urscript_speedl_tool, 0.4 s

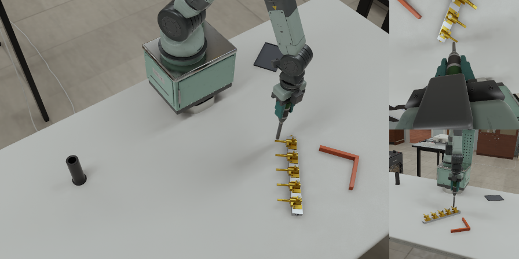R 282 1100 931, 0 100 0, -82 0 -57, 32. Camera 1276, 0 79 61, 100 0 0

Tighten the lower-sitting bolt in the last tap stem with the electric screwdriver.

speedl(in_tool([0.008, 0.006, 0.001, 0.00, 0.00, 0.00]), a=5)
rq_move(195)
